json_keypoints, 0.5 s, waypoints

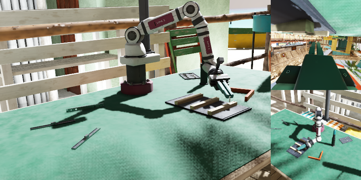R 498 93 58, 81 -50 -30, 53 85 1, 6. Camera 1165 -850 396, -78 56 -26, 60 80 -5
{"arm": {"points": [401.2, 153.1, 93.9, 491.6, 81.7, 57.6, 505.4, 103.8, 57.8]}}

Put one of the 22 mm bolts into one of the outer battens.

{"arm": {"points": [398.9, 154.0, 89.8, 490.9, 85.1, 53.6, 501.5, 102.1, 53.8]}}
